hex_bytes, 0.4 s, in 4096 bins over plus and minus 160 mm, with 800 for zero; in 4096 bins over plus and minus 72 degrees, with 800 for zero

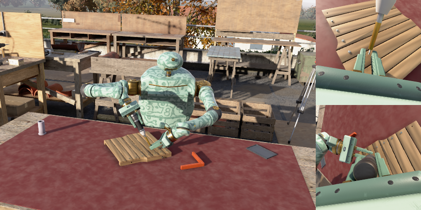R -89 645 1510, 53 70 -48, -85 45 -27, 32. L -5 772 1491, -76 62 19, 24 0 97, 15. Base. Camera 826, 1 33 94, 100 -3 0

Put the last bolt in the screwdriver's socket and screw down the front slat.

800800800800800800FFF7F37F57D0800800800E19800800800
